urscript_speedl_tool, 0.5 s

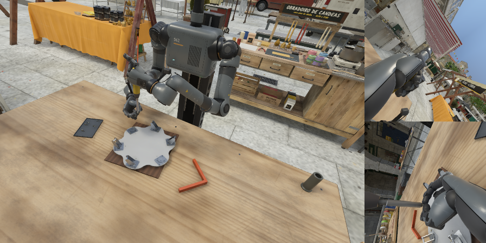R -162 548 708, 74 -10 -66, -56 44 -70, 0, tips 17 40 107, 24 53 108, 6 44 68, -13 41 61. L -179 320 769, -31 -14 94, 93 14 33, 0, tips 70 -93 79, 24 -38 70, 6 -37 69, -12 -33 65. Camera 690, 7 63 77, 99 -11 0

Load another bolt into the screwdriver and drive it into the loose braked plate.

speedl(in_tool([0.000, -0.001, -0.003, -0.10, 0.03, 0.00]), a=5) # right
rq_move(255) # right
set_thumb([0.000, 0.000, 0.000]) # right
set_index([0.000, 0.000, 0.000]) # right
set_middle([0.000, 0.000, 0.000]) # right
set_ring([0.000, 0.000, 0.000]) # right
speedl(in_tool([0.000, 0.000, 0.000, 0.00, 0.00, 0.00]), a=5) # left
rq_move(255) # left
set_thumb([0.000, 0.000, 0.000]) # left
set_index([0.000, 0.000, 0.000]) # left
set_middle([0.000, 0.000, 0.000]) # left
set_ring([0.000, 0.000, 0.000]) # left
